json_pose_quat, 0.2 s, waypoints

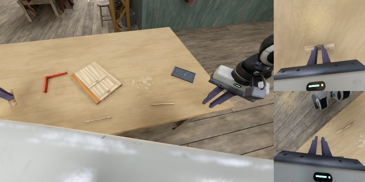R 371 -272 132, 0 -1 -100, 50 86 -1, 17. L 305 731 57, 0 1 -100, 61 79 0, 17. Base. Camera 139 10 516, 54 8 -84, 14 -99 0
{"right": {"position": [0.371, -0.272, 0.132], "rotation": [0.000, -0.260, -0.966, 0.003], "gripper": 0.017}, "left": {"position": [0.305, 0.731, 0.057], "rotation": [0.003, -0.321, -0.947, -0.002], "gripper": 0.017}, "base": [0.000, 0.000, 0.000]}

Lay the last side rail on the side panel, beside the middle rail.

{"right": {"position": [0.372, -0.272, 0.132]}, "left": {"position": [0.335, 0.693, 0.059], "rotation": [0.001, -0.402, -0.916, 0.001], "gripper": 0.000}}
